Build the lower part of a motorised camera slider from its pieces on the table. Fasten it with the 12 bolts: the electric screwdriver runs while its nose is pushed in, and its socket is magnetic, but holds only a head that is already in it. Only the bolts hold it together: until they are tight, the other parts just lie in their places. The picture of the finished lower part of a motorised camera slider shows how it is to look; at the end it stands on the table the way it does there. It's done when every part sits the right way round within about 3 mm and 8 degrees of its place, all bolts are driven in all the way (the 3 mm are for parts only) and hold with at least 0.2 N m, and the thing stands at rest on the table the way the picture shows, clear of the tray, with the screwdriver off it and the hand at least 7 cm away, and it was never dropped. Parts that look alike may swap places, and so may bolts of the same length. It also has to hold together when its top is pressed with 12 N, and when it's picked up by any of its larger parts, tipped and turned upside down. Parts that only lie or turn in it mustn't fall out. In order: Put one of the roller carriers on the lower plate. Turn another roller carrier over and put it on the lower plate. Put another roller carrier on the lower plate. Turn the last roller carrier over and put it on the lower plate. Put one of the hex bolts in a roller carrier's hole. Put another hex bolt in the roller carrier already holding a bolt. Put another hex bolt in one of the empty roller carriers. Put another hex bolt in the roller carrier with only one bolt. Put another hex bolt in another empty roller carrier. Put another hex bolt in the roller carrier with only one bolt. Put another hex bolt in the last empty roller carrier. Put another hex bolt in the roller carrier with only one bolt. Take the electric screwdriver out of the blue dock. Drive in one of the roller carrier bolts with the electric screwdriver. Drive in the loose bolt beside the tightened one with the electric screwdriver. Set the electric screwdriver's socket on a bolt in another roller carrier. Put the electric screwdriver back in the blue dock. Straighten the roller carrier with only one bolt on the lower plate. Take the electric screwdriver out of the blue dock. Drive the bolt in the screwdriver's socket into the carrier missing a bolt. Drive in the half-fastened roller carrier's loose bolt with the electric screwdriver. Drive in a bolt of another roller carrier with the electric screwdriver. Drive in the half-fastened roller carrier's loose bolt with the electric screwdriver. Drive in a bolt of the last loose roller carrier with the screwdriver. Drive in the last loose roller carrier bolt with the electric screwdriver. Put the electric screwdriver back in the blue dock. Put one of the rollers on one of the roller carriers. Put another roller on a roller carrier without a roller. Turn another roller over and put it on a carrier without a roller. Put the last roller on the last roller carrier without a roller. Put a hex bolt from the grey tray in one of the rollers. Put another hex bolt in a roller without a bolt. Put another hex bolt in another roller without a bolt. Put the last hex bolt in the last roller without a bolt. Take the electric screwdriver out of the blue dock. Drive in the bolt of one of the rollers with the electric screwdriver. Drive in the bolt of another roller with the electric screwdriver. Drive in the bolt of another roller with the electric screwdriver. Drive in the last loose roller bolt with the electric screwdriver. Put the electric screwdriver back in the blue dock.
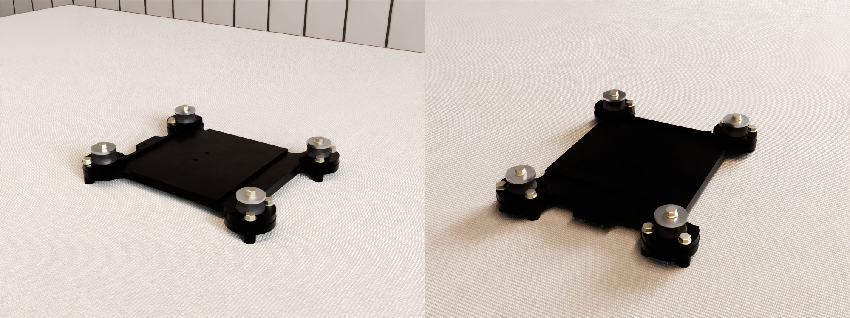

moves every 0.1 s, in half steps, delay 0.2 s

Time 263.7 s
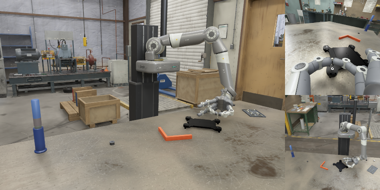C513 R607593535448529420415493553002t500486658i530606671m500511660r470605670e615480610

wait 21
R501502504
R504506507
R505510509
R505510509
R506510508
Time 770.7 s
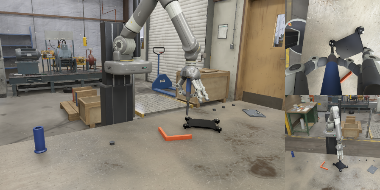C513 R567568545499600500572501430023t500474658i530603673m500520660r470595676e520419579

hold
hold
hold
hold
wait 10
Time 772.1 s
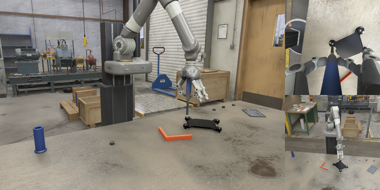C513 R567568545499600500572501430023t500474658i530603673m500520660r470595676e520419579

hold
hold
hold
hold
hold
hold
hold
hold
hold
hold
R498498501
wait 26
R500500500
R500506500e502508506
R500512500
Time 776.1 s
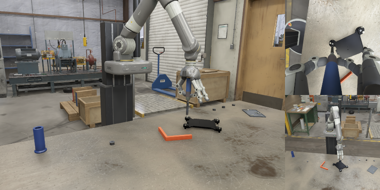C513 R567568545499600500572501430023t500474658i530603673m500520660r470595676e520419579

R498512501e500514503
hold
hold
hold
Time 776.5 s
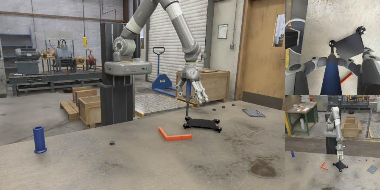C513 R567571545499600500572501430023t500474658i530603673m500520660r470595676e521421580

R500498500
hold
hold
hold
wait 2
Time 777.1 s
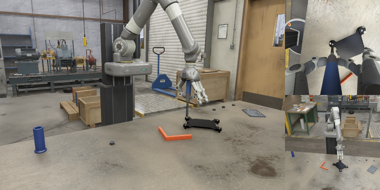C513 R567571545499600500572501430023t500474658i530603673m500520660r470595676e521422580

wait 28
Rm500474484
hold
hold
hold
hold
hold
hold
hold
hold
hold
hold
hold
hold
hold
hold
hold
hold
hold
hold
hold
R500502500
R500504500
R500502500
hold
hold
hold
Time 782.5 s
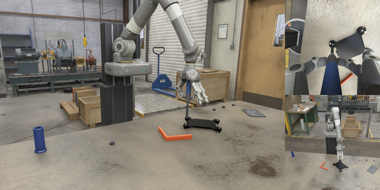C513 R567572545499600500572501430023t500474658i530603673m500520660r470595676e521422580

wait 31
R500500500
R500504500
R500506500
R500508500t500514494
R500510500
hold
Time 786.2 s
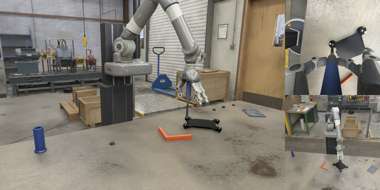C513 R567572545499600500572501430023t500474658i530603673m500520660r470595676e522422580

hold
hold
hold
R498508501
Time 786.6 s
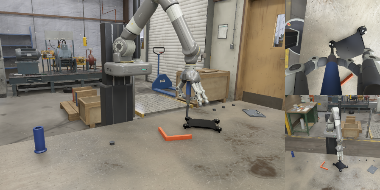C513 R567573545499600500572501430023t500474657i530603673m500520660r470595676e522423579

hold
hold
hold
hold
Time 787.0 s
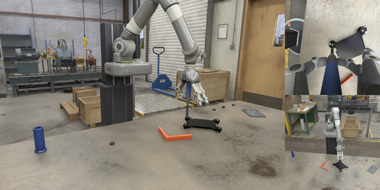C513 R567573545499600500572501430023t500474657i530603673m500520660r470595676e522423579

R500508500
hold
hold
hold
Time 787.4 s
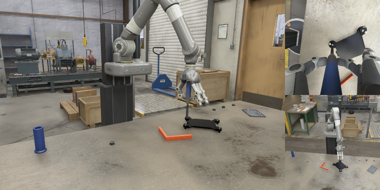C513 R567573545499600500572501430023t500474657i530603673m500520660r470595676e522423579

R497508500
hold
hold
hold
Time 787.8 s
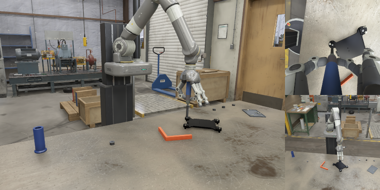C513 R567574545499600500572501430023t500474657i530603673m500520660r470595676e522423579

hold
hold
R500510500
R500516500
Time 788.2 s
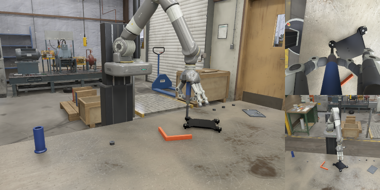C513 R567574545499600500572501430023t500474657i530603673m500520660r470595676e522423579

R498516501
R498516501
R498518501
R498520501t500515493m500476487
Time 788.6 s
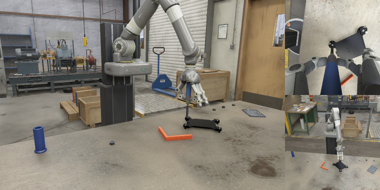C513 R567574545499600500572501430023t500474657i530603673m500520659r470595676e523424579

hold
R498520501
hold
R497522500
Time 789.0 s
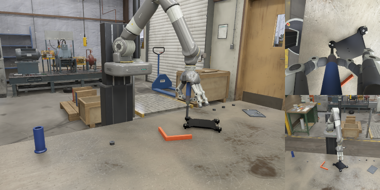C513 R567575545499600500572501430022t500474657i530603673m500520659r470595676e523424579

hold
R498520501
R498520501
hold
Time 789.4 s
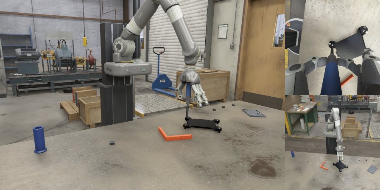C513 R567575545499600500572501430022t500474657i530603673m500520659r470595676e523424578

R498522501
hold
hold
hold
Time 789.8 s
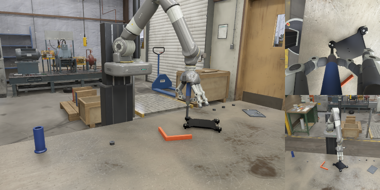C513 R567575545499600500572501430022t500474657i530603673m500520659r470595676e524424578

hold
hold
hold
hold
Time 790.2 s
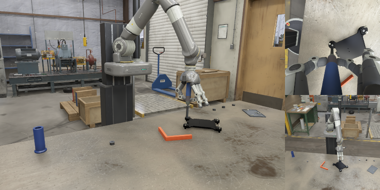C513 R567575545499600500572501430023t500474657i530603673m500520659r470595676e523424578

Re493512477
hold
R497520500
hold
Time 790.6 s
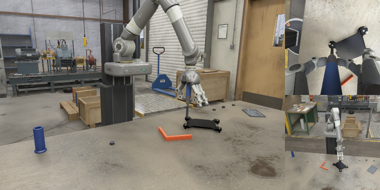C513 R567575545499600500572501430023t500474657i530603673m500520659r470595676e521424576

hold
hold
hold
hold
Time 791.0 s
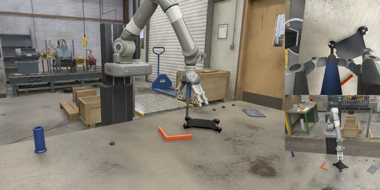C513 R567575545499600500572501430023t500474657i530603673m500520659r470595676e521424576

hold
hold
hold
hold
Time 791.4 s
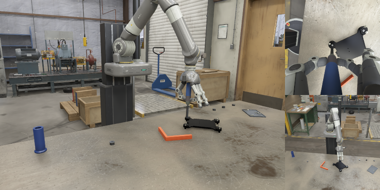C513 R567575545499600500572501430023t500474657i530603673m500520659r470595676e521424576

hold
hold
hold
hold
